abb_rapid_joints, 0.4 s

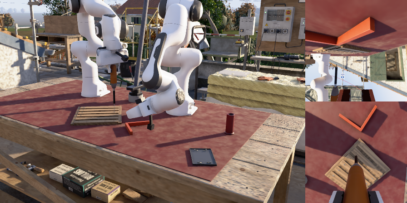R joints 28 11 30 114 -5 53 -23, 388 139 1047, 1 6 -100, 99 -12 0, 34. L joints -32 22 12 136 58 71 25, 485 346 875, -2 -90 -43, 100 -2 -1, 16. Camera 1626 1195 1341, -80 -52 -28, -55 84 1
T_ROB_R: MoveAbsJ [27.7,10.6,30.0,114.4,-5.0,53.4,-22.9], vmax, fine, tool0;
T_ROB_R: g_MoveTo 34.3;
T_ROB_L: MoveAbsJ [-31.8,21.8,12.5,135.9,58.2,71.2,24.5], vmax, fine, tool0;
T_ROB_L: g_MoveTo 15.7;

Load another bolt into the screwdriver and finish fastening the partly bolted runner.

T_ROB_R: MoveAbsJ [27.7,7.0,30.4,124.9,-3.3,46.3,-20.1], vmax, fine, tool0;
T_ROB_R: g_MoveTo 24.8;
T_ROB_L: MoveAbsJ [-33.3,20.4,8.9,133.2,52.4,60.0,30.8], vmax, fine, tool0;
